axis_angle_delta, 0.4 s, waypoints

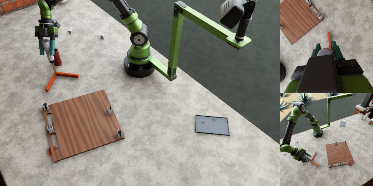R 403 -204 174, 39 42 -82, 73 -68 -1, 39. Camera 659 857 970, -41 -54 -74, -79 61 0

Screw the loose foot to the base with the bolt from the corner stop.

position: 0.4 0.7 2.1; gripper: 0.0
